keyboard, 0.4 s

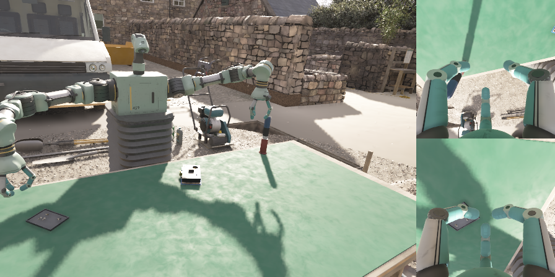R -637 560 834, 3 100 3, -7 -3 100, 26, tips 0 -21 132, 18 10 133, -18 10 133. L 290 380 1410, -1 100 -1, -70 -1 -71, 68, tips 0 45 147, 35 -21 147, -35 -20 147. Base. Camera 650, 2 35 94, 100 -7 0

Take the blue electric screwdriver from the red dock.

L> d47 r4 w70 q7 x21
